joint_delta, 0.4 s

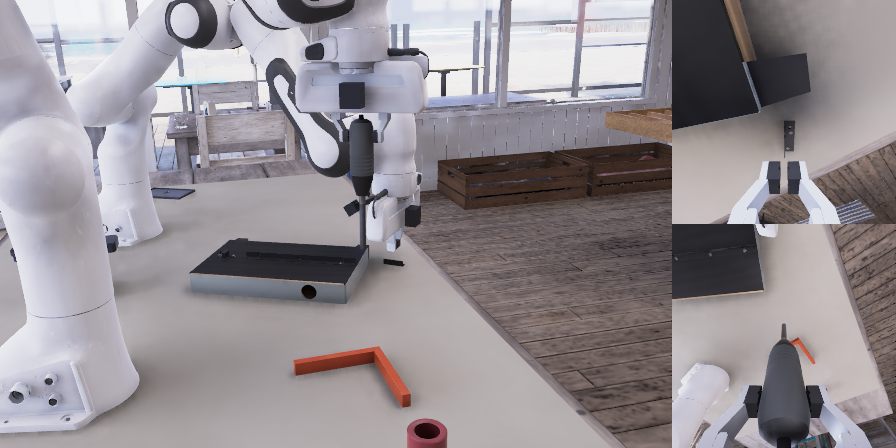R joints 9 -17 3 139 1 58 -47, 495 -270 322, 0 0 -100, 85 -53 0, 38. L joints 31 46 5 93 -5 41 -1, 618 -36 50, 0 0 -100, 63 78 0, 6. Camera 260 -1189 486, 19 93 -31, 98 -21 -4

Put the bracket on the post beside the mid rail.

R500499500499500502500462 L501512499496499492501502
